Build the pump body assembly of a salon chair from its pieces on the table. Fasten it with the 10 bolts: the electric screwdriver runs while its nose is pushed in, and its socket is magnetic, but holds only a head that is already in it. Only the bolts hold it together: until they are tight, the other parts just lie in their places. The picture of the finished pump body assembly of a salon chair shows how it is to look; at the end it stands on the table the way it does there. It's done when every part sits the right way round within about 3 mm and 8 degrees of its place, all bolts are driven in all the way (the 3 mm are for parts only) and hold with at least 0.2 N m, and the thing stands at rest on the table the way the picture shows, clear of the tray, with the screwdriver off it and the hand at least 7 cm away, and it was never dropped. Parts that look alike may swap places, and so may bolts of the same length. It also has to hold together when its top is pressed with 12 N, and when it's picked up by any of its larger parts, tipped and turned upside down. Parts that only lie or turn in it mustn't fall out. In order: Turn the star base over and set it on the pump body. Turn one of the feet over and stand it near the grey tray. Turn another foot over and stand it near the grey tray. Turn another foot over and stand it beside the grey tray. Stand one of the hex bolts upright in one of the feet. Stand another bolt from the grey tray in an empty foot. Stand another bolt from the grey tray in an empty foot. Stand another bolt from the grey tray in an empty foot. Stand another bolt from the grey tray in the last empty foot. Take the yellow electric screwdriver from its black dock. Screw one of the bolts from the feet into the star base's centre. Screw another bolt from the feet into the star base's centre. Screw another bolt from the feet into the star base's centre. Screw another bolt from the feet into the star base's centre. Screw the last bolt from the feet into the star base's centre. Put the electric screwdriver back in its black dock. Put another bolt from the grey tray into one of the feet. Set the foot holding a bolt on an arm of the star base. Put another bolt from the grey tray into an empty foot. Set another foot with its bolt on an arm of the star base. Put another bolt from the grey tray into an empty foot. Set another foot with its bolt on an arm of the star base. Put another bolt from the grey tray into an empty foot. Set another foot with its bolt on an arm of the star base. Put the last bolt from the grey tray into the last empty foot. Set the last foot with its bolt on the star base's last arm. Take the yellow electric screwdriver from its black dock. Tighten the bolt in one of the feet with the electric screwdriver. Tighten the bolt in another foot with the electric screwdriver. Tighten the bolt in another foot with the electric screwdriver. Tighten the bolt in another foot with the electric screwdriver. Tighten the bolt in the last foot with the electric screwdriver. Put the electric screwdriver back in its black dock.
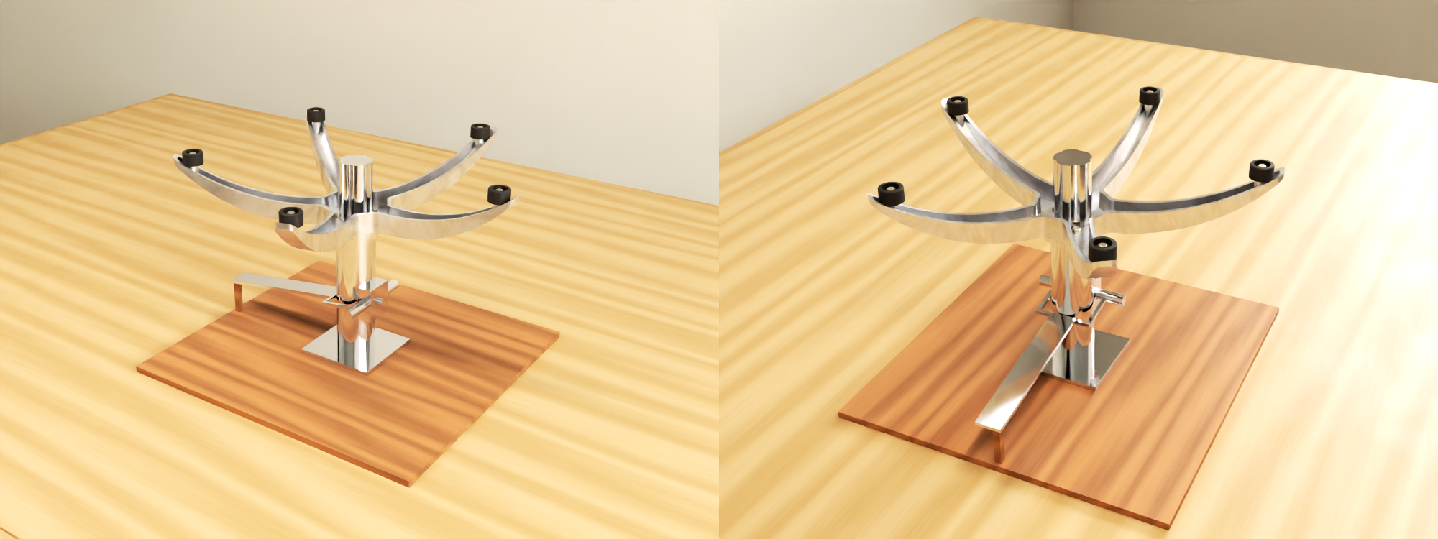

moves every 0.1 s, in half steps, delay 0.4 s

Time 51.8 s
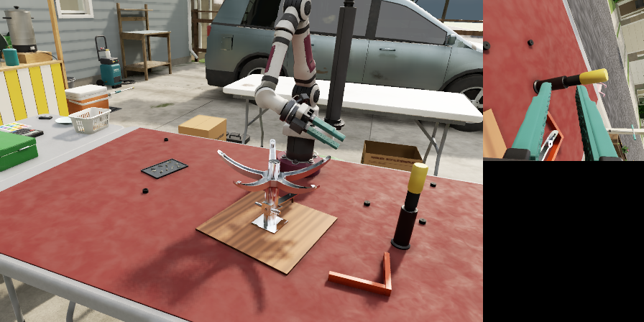C524 R574587476584542464515420442029

R572546533539496491500
R566548533539498491500
R560548532539502493500
R554550530540504496500
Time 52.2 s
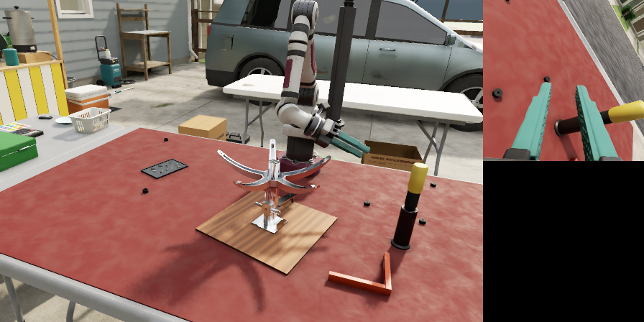C524 R593596481589542484516435426029

R550552531540506498500
R546554530539508500500
R542556529539510502500
R539558524538512503500
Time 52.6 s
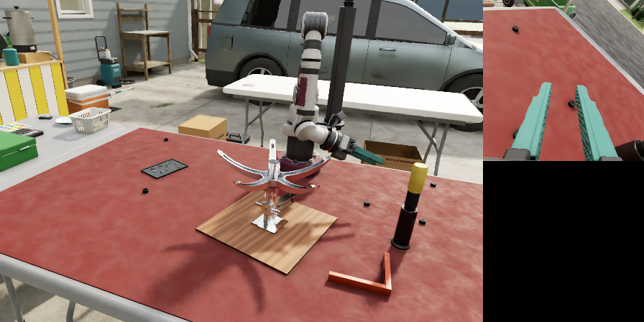C524 R607605488592539496514457411029

R535560515536514505500
R532562504533518508500
R529558485525520508500
R524552463516522510500
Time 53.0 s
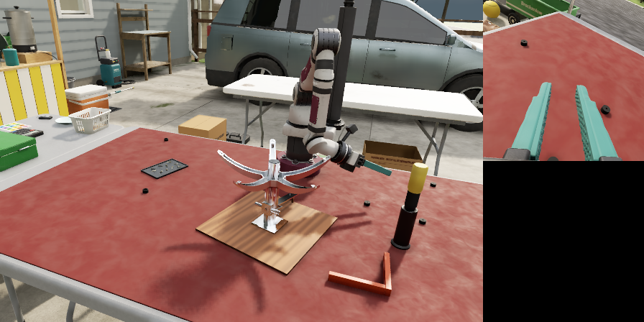C524 R617616494592538502509483402029

R519538435506524508500
R514522413499526506500
R511508408491522504500
R508498419489518503500
